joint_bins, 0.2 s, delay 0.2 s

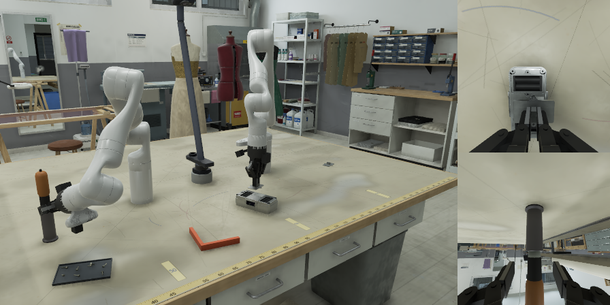R joints -25 58 11 84 35 89 33, 259 -690 135, -88 -23 -42, 26 -97 0, 59. L joints 48 32 6 105 -5 43 -58, 374 25 105, 0 -1 -100, -31 95 0, 7. Camera 1424 -866 599, -78 56 -27, 58 81 0

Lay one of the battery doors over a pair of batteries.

128 128 128 128 128 128 128 175 130 130 127 128 128 127 127 25
